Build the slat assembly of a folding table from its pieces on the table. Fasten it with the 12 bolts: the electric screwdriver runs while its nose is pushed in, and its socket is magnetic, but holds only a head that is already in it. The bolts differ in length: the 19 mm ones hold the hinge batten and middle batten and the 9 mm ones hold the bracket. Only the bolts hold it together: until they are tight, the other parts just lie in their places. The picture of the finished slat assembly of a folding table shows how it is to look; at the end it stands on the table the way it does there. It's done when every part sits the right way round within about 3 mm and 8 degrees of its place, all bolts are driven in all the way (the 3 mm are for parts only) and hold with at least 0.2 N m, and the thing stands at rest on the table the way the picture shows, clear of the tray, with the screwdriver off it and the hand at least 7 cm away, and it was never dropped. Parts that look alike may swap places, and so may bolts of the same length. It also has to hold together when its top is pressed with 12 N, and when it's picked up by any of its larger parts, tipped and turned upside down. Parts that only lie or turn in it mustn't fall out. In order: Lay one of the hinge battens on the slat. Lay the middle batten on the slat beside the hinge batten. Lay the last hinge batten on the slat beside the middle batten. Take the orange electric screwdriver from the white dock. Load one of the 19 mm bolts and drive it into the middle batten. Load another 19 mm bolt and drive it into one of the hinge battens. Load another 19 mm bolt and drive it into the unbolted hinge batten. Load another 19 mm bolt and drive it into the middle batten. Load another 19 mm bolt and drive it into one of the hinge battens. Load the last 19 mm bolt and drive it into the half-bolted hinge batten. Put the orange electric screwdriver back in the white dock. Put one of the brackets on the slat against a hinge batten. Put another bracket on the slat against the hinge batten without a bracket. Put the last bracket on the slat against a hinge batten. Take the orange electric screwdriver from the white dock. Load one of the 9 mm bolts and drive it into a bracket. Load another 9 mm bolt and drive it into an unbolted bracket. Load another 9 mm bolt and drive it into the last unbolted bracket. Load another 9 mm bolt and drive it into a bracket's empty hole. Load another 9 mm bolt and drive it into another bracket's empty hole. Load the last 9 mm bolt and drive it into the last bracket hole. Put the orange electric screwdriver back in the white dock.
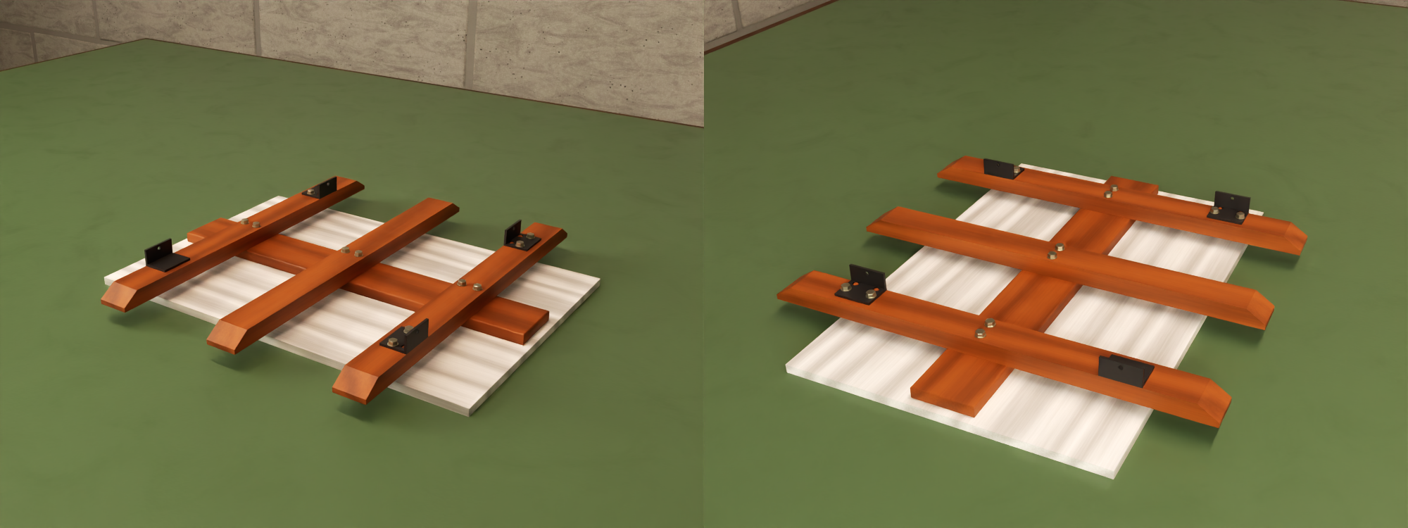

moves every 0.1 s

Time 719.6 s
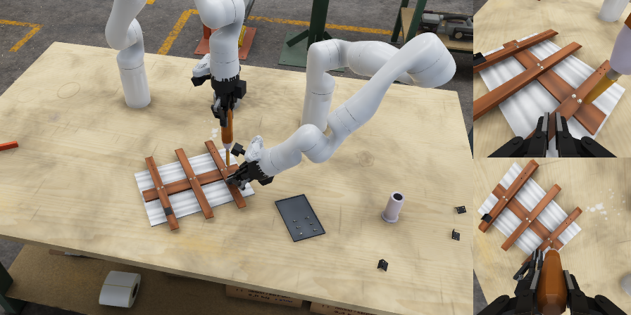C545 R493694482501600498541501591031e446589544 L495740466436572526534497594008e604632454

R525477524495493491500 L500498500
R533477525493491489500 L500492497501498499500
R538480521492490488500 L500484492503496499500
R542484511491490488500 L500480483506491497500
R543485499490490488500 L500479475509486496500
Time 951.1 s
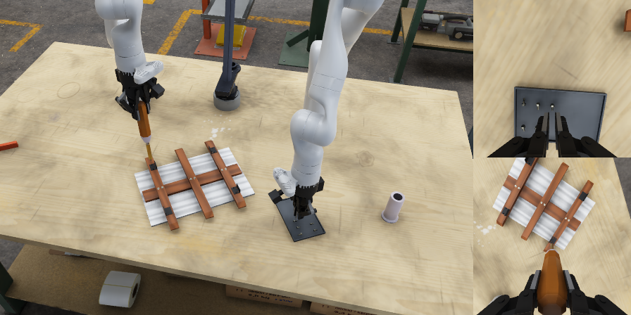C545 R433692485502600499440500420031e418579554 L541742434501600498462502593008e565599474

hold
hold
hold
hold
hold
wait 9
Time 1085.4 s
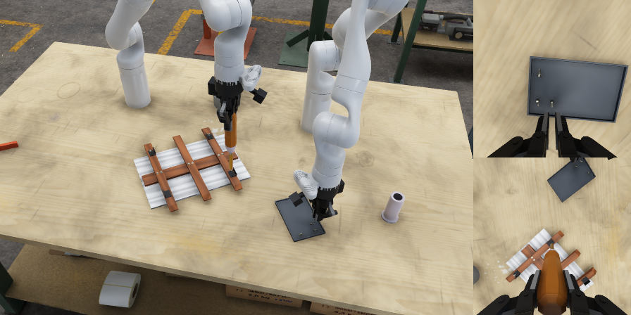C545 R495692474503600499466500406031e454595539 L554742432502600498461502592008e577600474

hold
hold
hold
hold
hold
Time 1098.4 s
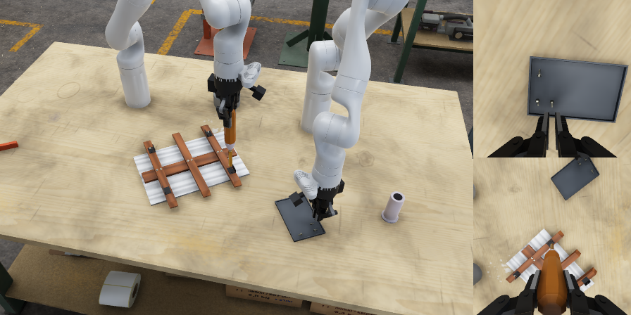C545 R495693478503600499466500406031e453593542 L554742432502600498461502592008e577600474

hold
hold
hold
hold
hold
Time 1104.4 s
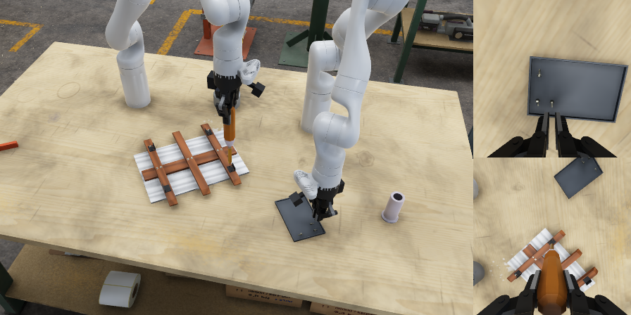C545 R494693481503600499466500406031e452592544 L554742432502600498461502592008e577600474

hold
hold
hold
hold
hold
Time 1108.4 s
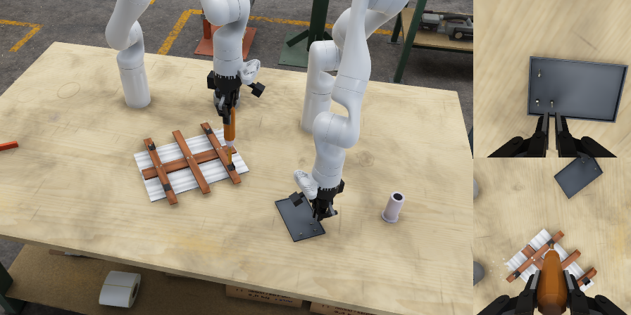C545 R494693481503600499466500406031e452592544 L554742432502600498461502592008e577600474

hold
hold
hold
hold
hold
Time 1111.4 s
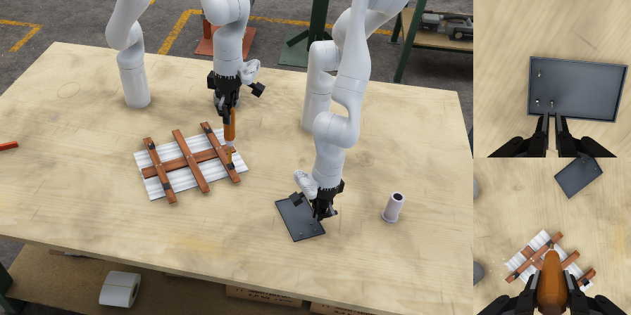C545 R494693481503600499466500406031e452592544 L554742432502600498461502592008e577600474

hold
hold
hold
R500498500
R500495501
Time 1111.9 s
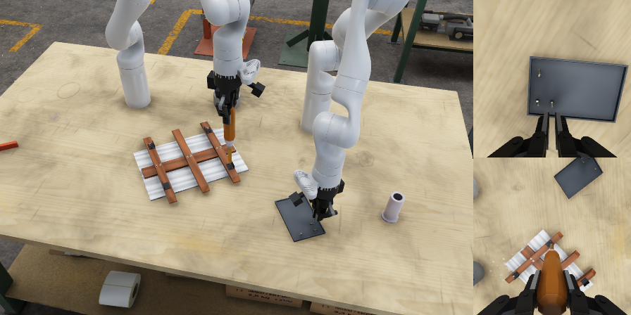C545 R494692481503600499466500406031e452592544 L554742432502600498461502592008e577600474

R500492502
R499490504
R499491506500500501500
R499497506
R500503505
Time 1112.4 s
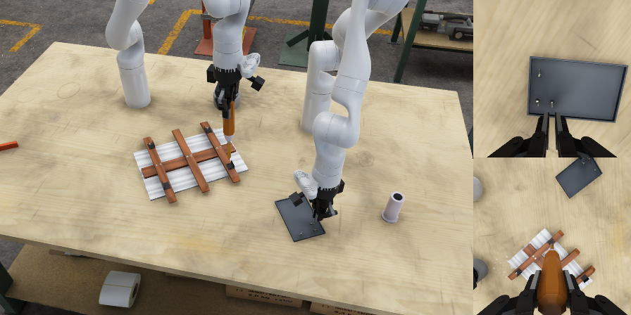C545 R494689483502600499466499406031e451590546 L554742432502600498461502592008e577600474

R500507503
R501507501
R500506501
R500503500
hold
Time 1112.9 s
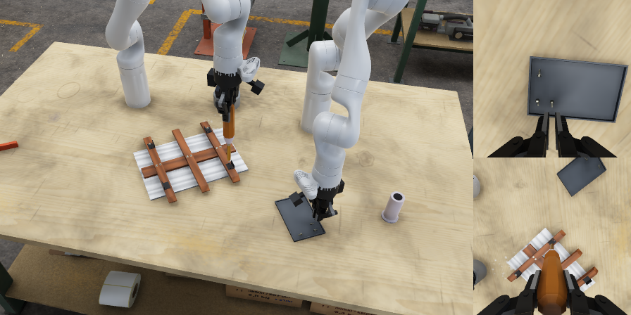C545 R494693484502600499466499406031e451591546 L554742432502600498461502592008e577600474

hold
hold
hold
hold
hold
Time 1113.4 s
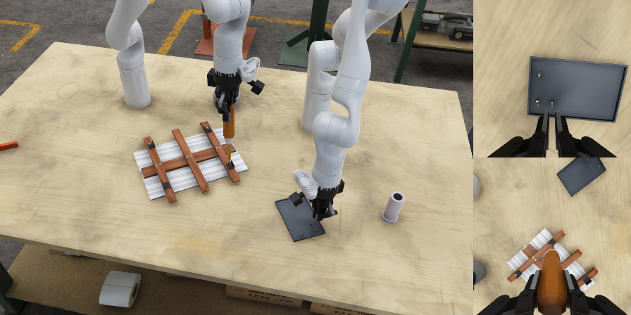C545 R494693484502600499466499406031e451591546 L554742432502600498461502592008e577600474

R500499500
hold
hold
hold
hold
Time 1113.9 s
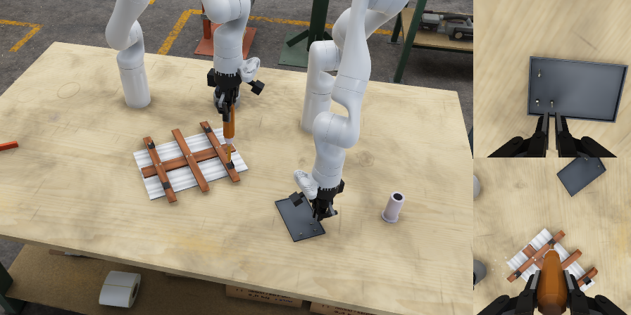C545 R494693484502600499466499406031e451591546 L554742432502600498461503592008e577600474

hold
hold
hold
hold
hold
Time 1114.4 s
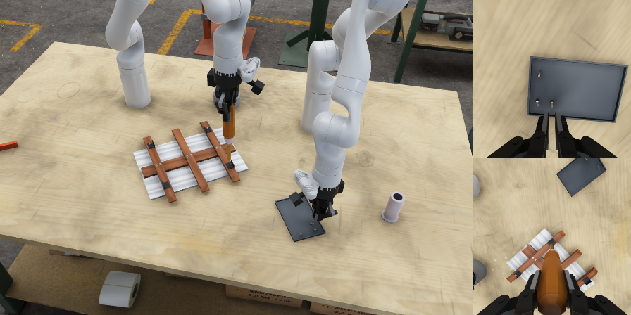C545 R494693484502600499466499406031e451591546 L554742432502600498461502592008e577600474

hold
hold
hold
hold
hold
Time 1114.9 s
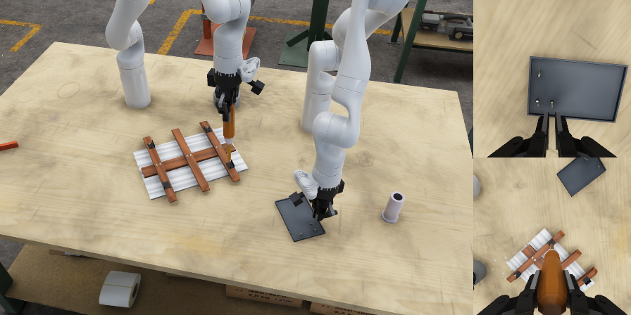C545 R494693484502600499466499406031e451591546 L554742432502600498461502592008e577600474

hold
hold
hold
hold
hold
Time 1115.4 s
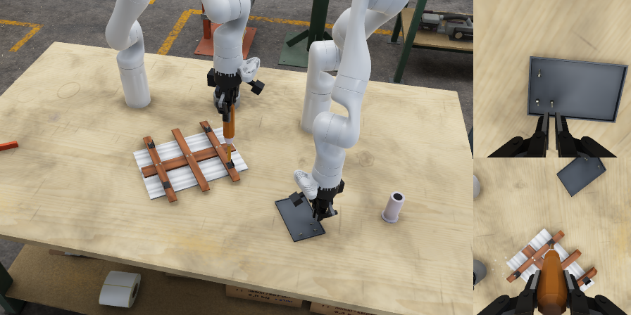C545 R494693484502600499466499406031e451591546 L554742432502600498461502592008e577600474

hold
hold
hold
hold
hold
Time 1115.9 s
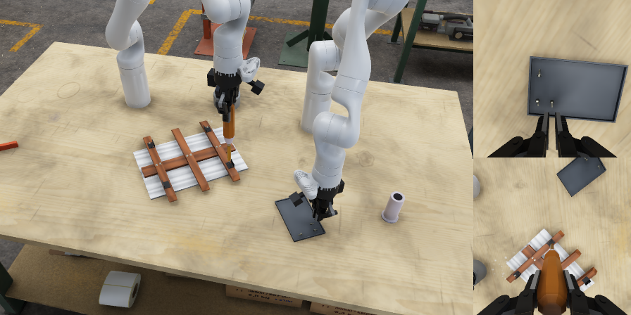C545 R494693484502600499466499406031e451591546 L554742432502600498461502592008e577600474

hold
hold
hold
hold
hold
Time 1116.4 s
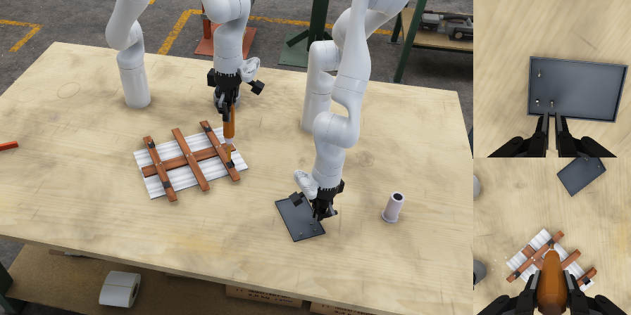C545 R494693484502600499466499406031e451591546 L554742432502600498461502592008e577600474

hold
hold
hold
hold
hold
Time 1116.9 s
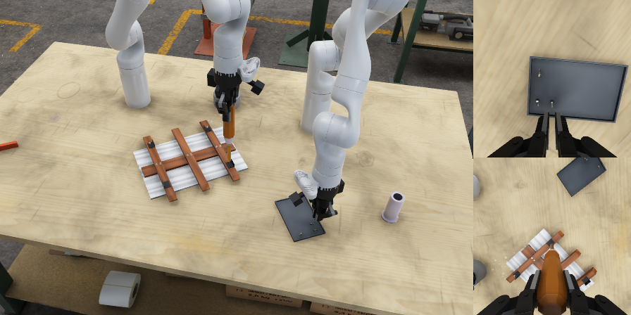C545 R494693484502600499466499406031e451591546 L554742432502600498461502592008e577600474

hold
hold
hold
hold
hold
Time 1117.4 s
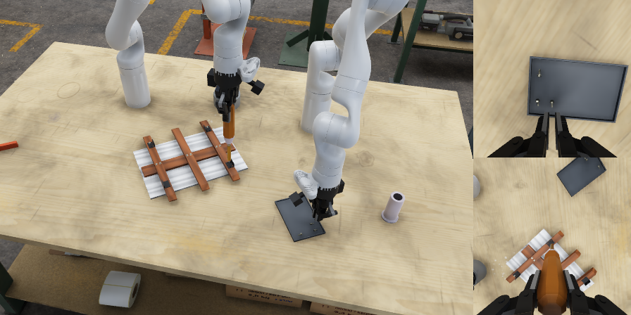C545 R494693484502600499466499406031e451591546 L554742432502600498461502592008e577600474

hold
hold
hold
hold
hold
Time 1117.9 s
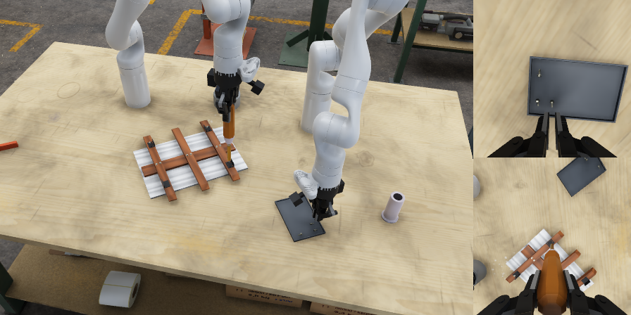C545 R494693484502600499466499406031e451591546 L554742432502600498461502592008e577600474

hold
hold
hold
hold
hold
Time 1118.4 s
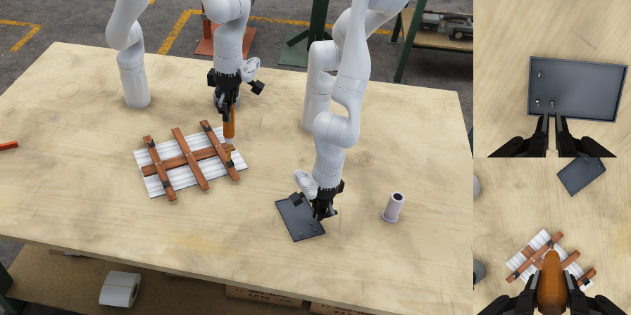C545 R494693484502600499466499406031e451591546 L554742432502600498461502592008e577600474

hold
hold
hold
hold
hold
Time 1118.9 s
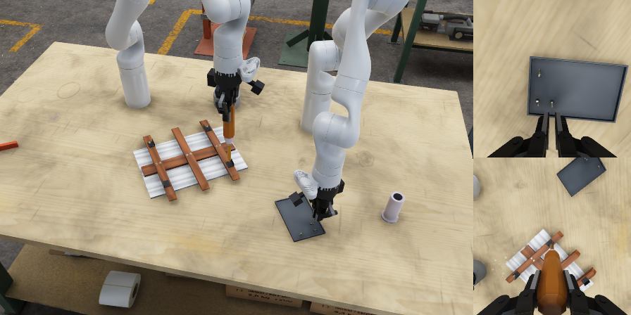C545 R494693484502600499466499406031e451591546 L554742432502600498461502592008e577600474

hold
hold
hold
hold
hold
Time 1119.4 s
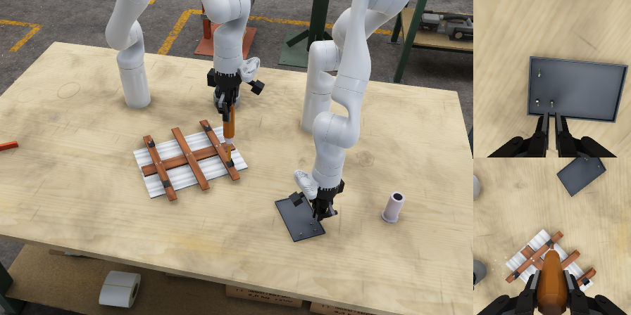C545 R494693484502600499466499406031e451591546 L554742432502600498461502592008e577600474

hold
hold
hold
hold
hold
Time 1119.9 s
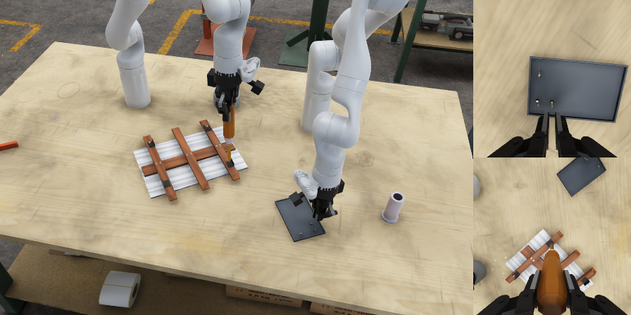C545 R494693484502600499466499406031e451591546 L554742432502600498461502592008e577600474

hold
hold
hold
hold
hold
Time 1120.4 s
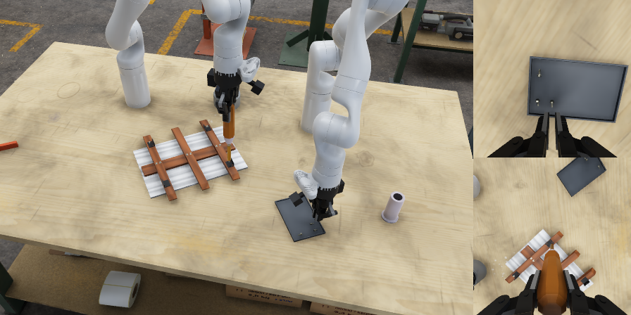C545 R494693484502600499466499406031e451591546 L554742432502600498461502592008e577600474

hold
hold
hold
hold
hold
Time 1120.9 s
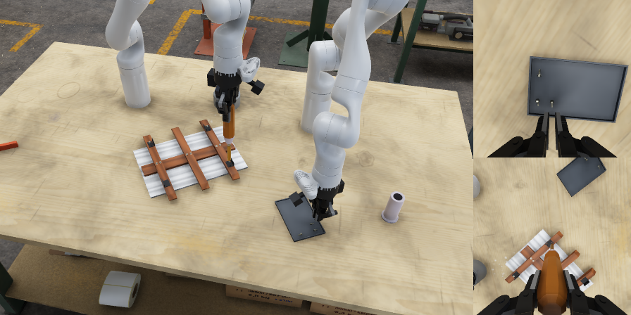C545 R494693484502600499466499406031e451591546 L554742432502600498461502592008e577600474

hold
hold
hold
hold
hold
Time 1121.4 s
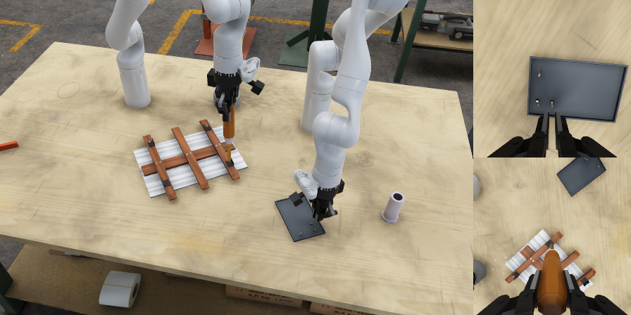C545 R494693484502600499466499406031e451591546 L554742432502600498461502592008e577600474

hold
hold
hold
hold
hold
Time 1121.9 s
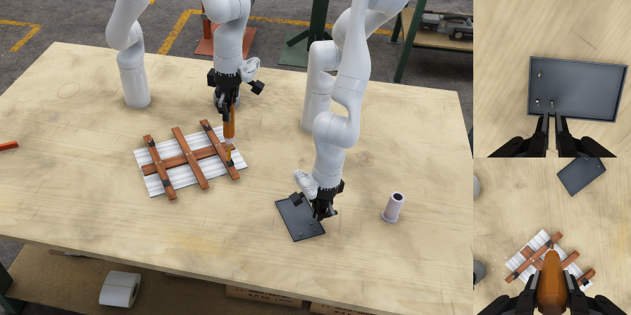C545 R494693484502600499466499406031e451591546 L554742432502600498461502592008e577600474

hold
R500497500
R500494501
R499490502
R498489505
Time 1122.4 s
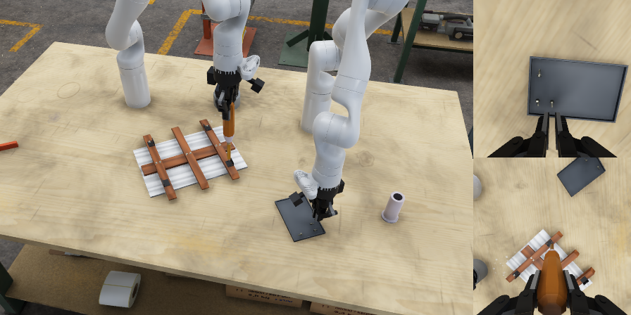C545 R494691484502600499466499406031e451590546 L554742432502600498461502592008e577600474

R498492508
R498498509
R498503506
R499507502
R500507500
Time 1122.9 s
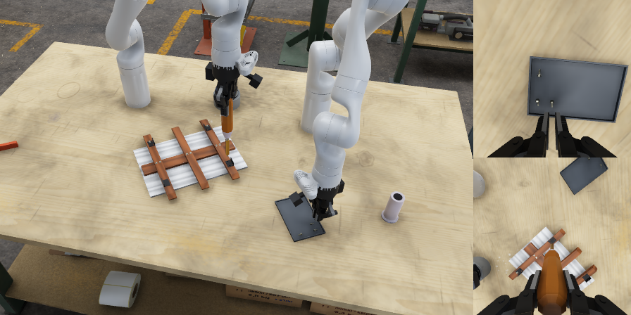C545 R493691488502600499466499406031e449589549 L554742432502600498461502592008e577600474

R500505500
hold
R500500500
hold
hold
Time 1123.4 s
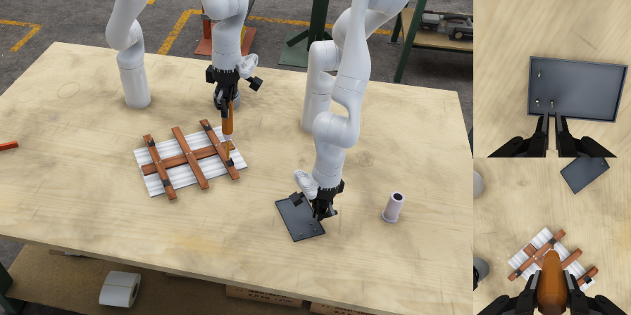C545 R493692488502600499466499406031e449589548 L554742432502600498461502592008e577600474

hold
hold
hold
hold
hold
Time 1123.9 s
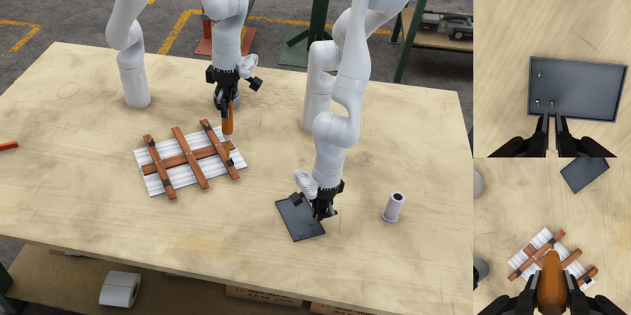C545 R493692488502600499466499406031e449589548 L554742432502600498461503592008e577600474

hold
hold
hold
hold
hold
